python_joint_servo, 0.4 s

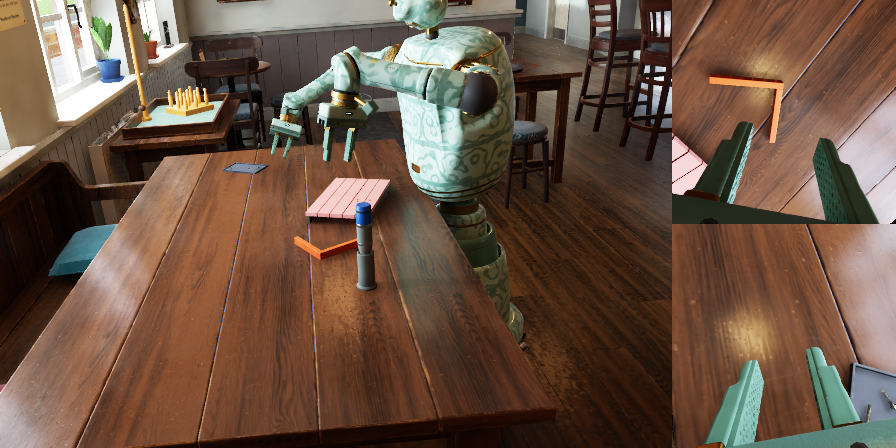R joints 43 85 -57 88 146 -49 88, 487 -461 72, 46 51 -72, 89 -31 34, 34. L joints 115 63 -89 108 128 -112 2, 513 321 271, 21 0 -98, 96 17 21, 47. Torso joints 260. Base. Camera 936 1638 683, -27 -88 -39, -95 32 -6
right.servo_j([0.757, 1.488, -0.995, 1.544, 2.552, -0.851, 1.542])
right.gripper.move(0.034)
left.servo_j([2.000, 1.093, -1.559, 1.886, 2.228, -1.948, 0.030])
left.gripper.move(0.047)
torso.move(0.260)
base.move(0.000, 0.000, 0.000)

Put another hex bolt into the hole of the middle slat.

right.servo_j([0.836, 1.353, -0.974, 1.191, 2.665, -1.006, 1.878])
